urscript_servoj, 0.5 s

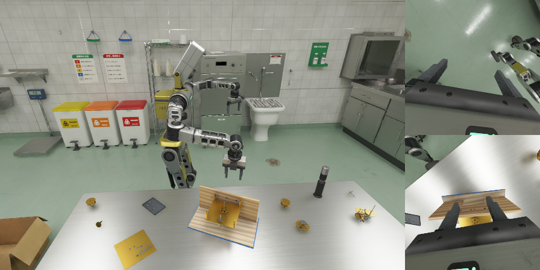R joints 72 81 -80 81 93 -82 -82, 401 -516 969, 1 9 -100, 99 -16 0, 61. L joints 82 64 -78 106 88 -96 -8, 424 308 1030, 0 0 -100, -76 -65 0, 110. Torso joints 476. Base. Camera 333 -1422 1650, -9 89 -44, 100 10 0
servoj([1.2650, 1.4179, -1.3888, 1.4177, 1.6278, -1.4337, -1.4278]) # right
rq_move(114) # right
servoj([1.4229, 1.1185, -1.3567, 1.8488, 1.5295, -1.6675, -0.1382]) # left
rq_move(0) # left
set_torso([0.476])
set_base([0.000, 0.000, 0.0000])

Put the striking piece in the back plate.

servoj([1.2562, 1.4408, -1.3892, 1.4254, 1.6340, -1.4250, -1.4348]) # right
servoj([1.4232, 1.0891, -1.3571, 1.8328, 1.5247, -1.6690, -0.1342]) # left
set_base([0.050, 0.000, -0.0002])
